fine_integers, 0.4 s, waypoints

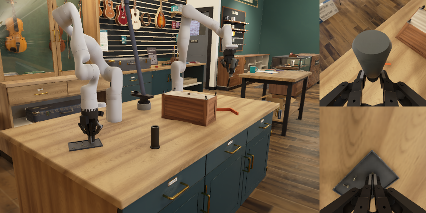R 269 -651 33, 0 -1 -100, 95 31 0, 2. L 472 400 290, 37 -34 -86, -68 -73 0, 30. Camera 1226 -1304 464, -62 75 -24, 77 64 1
26942,-65095,3258,18379,25443,-84,178,47185,40034,28982,26660,-10468,7195,3012

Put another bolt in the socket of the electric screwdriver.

26988,-65055,2993,18422,25501,144,0,47166,40172,28945,26705,-10444,7176,0
